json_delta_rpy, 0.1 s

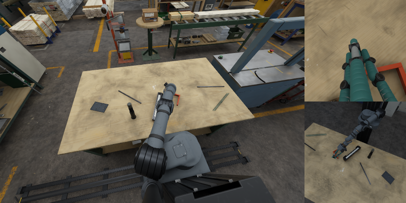R 689 -179 77, 70 -38 -61, -16 -91 39, 26. Base. Camera 10 156 867, 55 -10 -83, -18 -98 0

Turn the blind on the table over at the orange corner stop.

{"arm": {"position": {"x": -3.5, "y": 1.4, "z": -9.8}, "rotation": {"roll": -0.2, "pitch": 0.1, "yaw": 0.0}, "grip": 0.18}}
